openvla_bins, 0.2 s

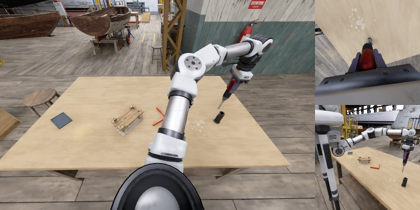R 413 -92 593, 0 69 72, 15 -72 68, 36. Base. Head 0 46. Camera 679, 0 -69 -72

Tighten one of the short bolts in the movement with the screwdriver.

93 124 121 127 128 128 0 128 128 128 128 128
